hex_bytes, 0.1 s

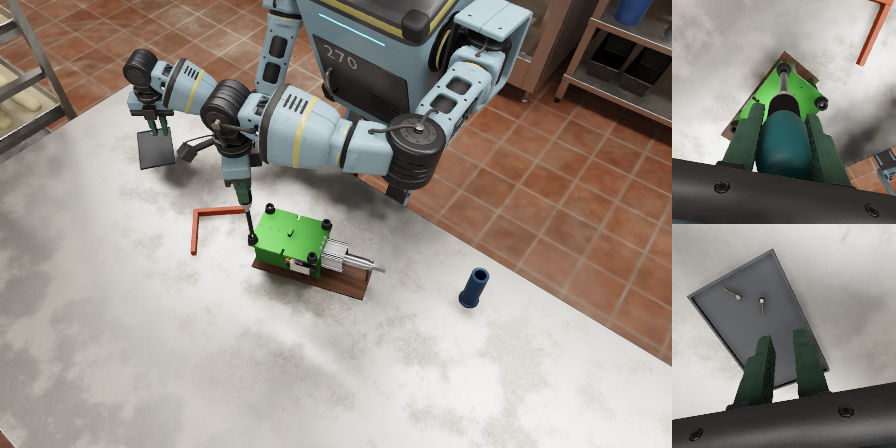R -470 1016 1047, -3 100 -2, 100 3 6, 18. L -167 780 645, 0 100 0, -13 0 99, 34. Base. Camera 1074, 2 81 58, 100 -2 0

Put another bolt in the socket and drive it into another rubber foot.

83B7C48377F17AE8DDD72800800800800800800FE9800800800
